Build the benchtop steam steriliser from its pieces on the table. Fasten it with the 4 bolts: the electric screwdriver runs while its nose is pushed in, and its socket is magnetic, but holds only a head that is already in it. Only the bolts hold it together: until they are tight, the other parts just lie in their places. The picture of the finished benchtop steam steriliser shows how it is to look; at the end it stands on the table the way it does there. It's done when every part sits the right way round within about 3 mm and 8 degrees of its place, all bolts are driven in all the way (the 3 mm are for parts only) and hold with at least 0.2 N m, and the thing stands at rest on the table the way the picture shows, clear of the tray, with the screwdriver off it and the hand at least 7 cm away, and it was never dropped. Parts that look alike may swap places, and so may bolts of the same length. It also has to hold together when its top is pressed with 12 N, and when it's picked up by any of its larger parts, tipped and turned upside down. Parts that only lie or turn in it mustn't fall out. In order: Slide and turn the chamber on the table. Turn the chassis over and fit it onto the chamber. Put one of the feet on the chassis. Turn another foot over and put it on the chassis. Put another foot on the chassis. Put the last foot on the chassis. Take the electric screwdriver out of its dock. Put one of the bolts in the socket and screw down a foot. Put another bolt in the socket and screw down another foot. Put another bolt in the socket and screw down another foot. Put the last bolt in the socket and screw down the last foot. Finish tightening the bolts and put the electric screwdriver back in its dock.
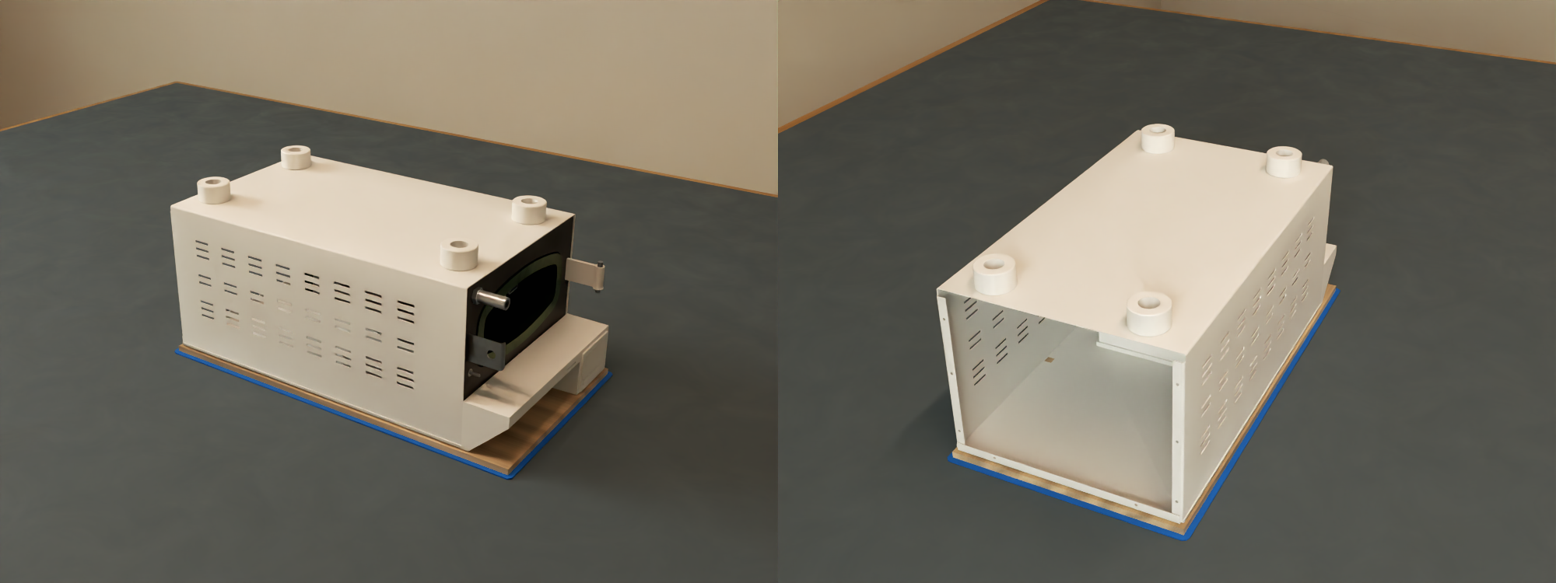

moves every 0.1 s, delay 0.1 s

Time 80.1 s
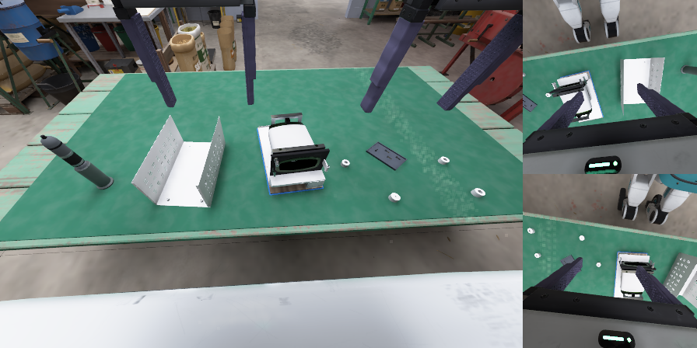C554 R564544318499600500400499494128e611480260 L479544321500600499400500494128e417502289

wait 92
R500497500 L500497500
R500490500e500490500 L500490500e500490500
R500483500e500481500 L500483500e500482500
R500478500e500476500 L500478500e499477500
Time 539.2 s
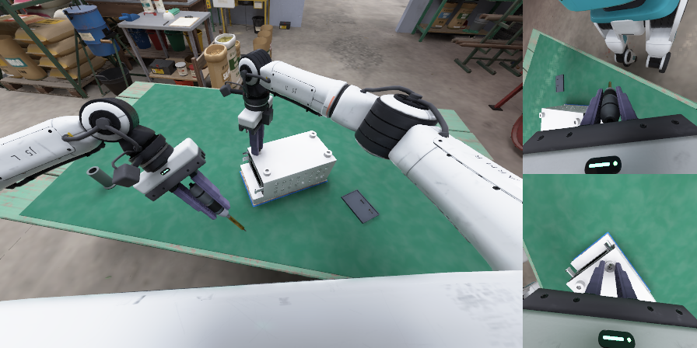C554 R498612356500600499541501591024e553545306 L477599293551583479419539456030e381551266

R498500504
R499501503
R499502502
R500502501
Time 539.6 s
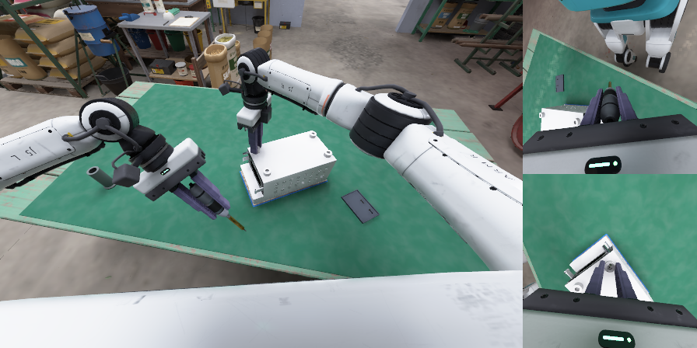C554 R497612358500600499541500591024e551545306 L477599293551583479419539456030e381551266

hold
hold
hold
hold
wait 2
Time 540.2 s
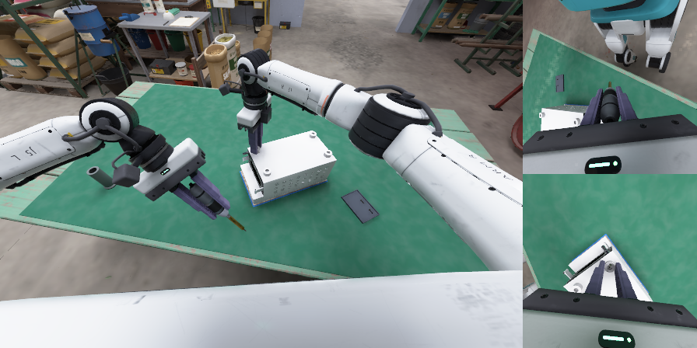C554 R497612358500600500541500591024e551545306 L477599293551583479419539456030e381551266

R500500500500500500515
R500500500500500500509
hold
hold
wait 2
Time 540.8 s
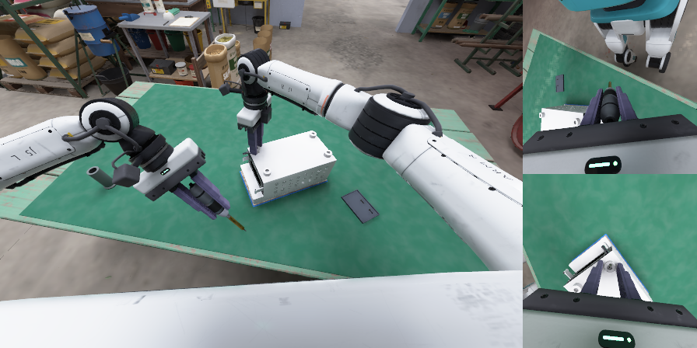C554 R497612358500600500541500591033e551545306 L477599293551583479419539456030e381551266

hold
hold
hold
hold
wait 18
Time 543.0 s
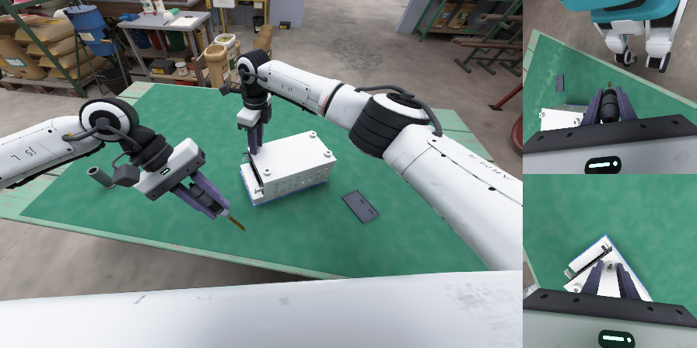C554 R497612358500600500541500591033e551545306 L477599293551583479419539456030e381551266

hold
hold
hold
hold
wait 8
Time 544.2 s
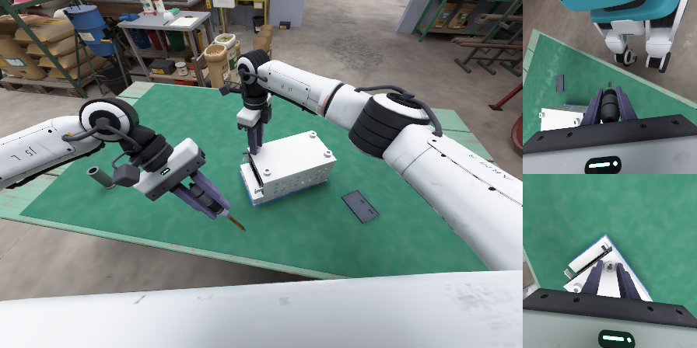C554 R497612358500600500541500591033e551545306 L477599293551583479419539456030e381551266

hold
hold
hold
hold
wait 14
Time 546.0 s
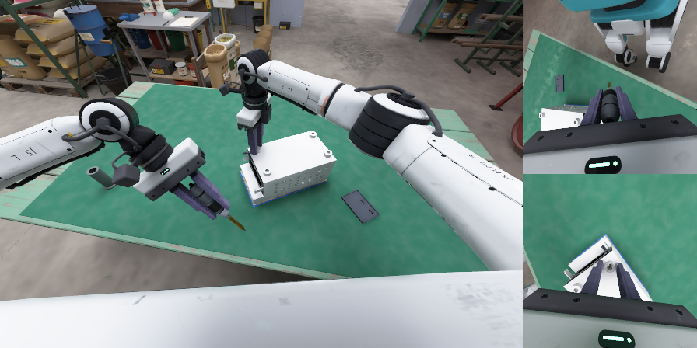C554 R497612358500600500541500591033e551545306 L477599293551583479419539456030e381551266

R500500500500500500467
hold
hold
hold
hold
